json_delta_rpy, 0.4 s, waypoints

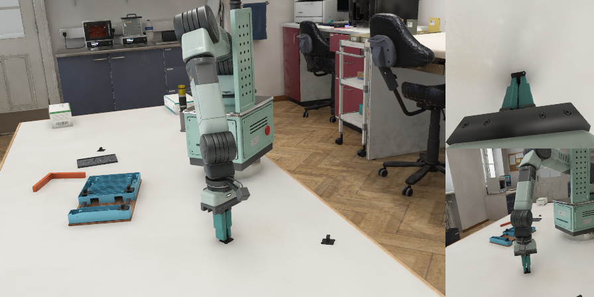R -216 454 779, 0 0 -100, 24 97 0, 7. Camera -783 1411 1347, 48 -83 -30, -87 -48 -6

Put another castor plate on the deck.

{"arm": {"position": {"x": 84.4, "y": 23.2, "z": 69.1}, "rotation": {"roll": 0.1, "pitch": -0.2, "yaw": -8.6}, "grip": 0.00}}
